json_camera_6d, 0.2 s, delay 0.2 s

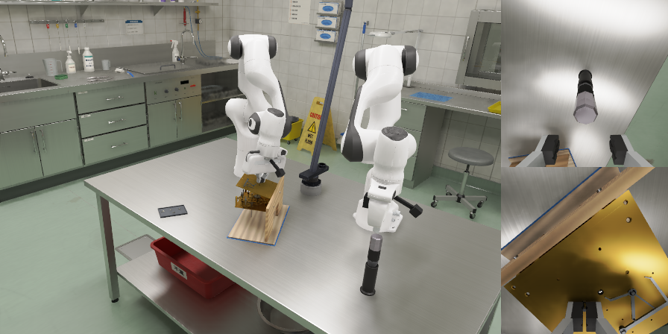R 43 50 1643, -19 93 31, -75 6 -66, 3. L 382 165 1208, -3 92 39, -47 33 -82, 52. Camera 858, 3 -92 -39
{"right": {"position": [0.043, 0.050, 1.643], "rotation": [0.629, 0.361, -0.688, -0.753, 0.063, -0.655], "gripper": 0.003}, "left": {"position": [0.382, 0.165, 1.208], "rotation": [0.884, 0.203, -0.421, -0.467, 0.334, -0.819], "gripper": 0.052}}

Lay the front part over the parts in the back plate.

{"right": {"position": [0.043, 0.052, 1.643], "rotation": [0.629, 0.360, -0.689, -0.753, 0.060, -0.656], "gripper": 0.000}, "left": {"position": [0.382, 0.165, 1.208], "rotation": [0.884, 0.203, -0.421, -0.467, 0.334, -0.819], "gripper": 0.052}}
